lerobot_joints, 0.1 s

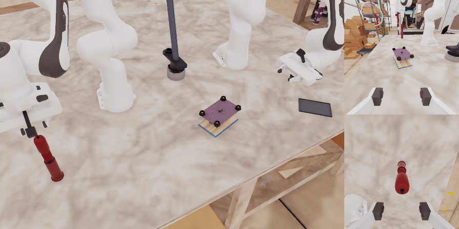R joints 2 -18 -53 139 -17 53 -38, 348 -722 1039, 1 0 -100, 0 -100 0, 58. L joints -82 31 58 144 45 71 -148, 436 321 930, -8 -98 -18, -100 8 0, 60. Camera 1107 -635 1705, -63 34 -70, 48 88 0
{"right_j1.pos": 2.4, "right_j2.pos": -17.9, "right_j3.pos": -52.6, "right_j4.pos": 138.9, "right_j5.pos": -17.3, "right_j6.pos": 53.1, "right_j7.pos": -38.0, "right_grip.pos": 73, "left_j1.pos": -82.2, "left_j2.pos": 30.8, "left_j3.pos": 58.2, "left_j4.pos": 143.5, "left_j5.pos": 45.2, "left_j6.pos": 71.4, "left_j7.pos": -148.5, "left_grip.pos": 75}

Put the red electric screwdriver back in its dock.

{"right_j1.pos": 1.6, "right_j2.pos": -19.8, "right_j3.pos": -50.9, "right_j4.pos": 137.0, "right_j5.pos": -17.9, "right_j6.pos": 57.1, "right_j7.pos": -37.4, "right_grip.pos": 73, "left_j1.pos": -82.2, "left_j2.pos": 30.7, "left_j3.pos": 58.3, "left_j4.pos": 143.5, "left_j5.pos": 45.2, "left_j6.pos": 71.3, "left_j7.pos": -148.5, "left_grip.pos": 75}
